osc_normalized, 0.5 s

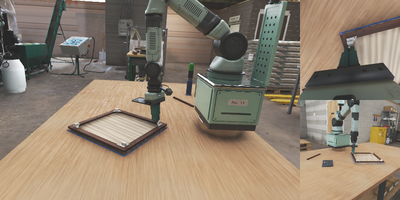R 300 -7 42, -9 8 -99, 64 77 0, 6. Camera 373 879 396, -4 -96 -29, -100 3 5

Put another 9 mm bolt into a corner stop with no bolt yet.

[-0.007, 0.005, -0.027, 0.000, 0.000, 0.000, 1.00]
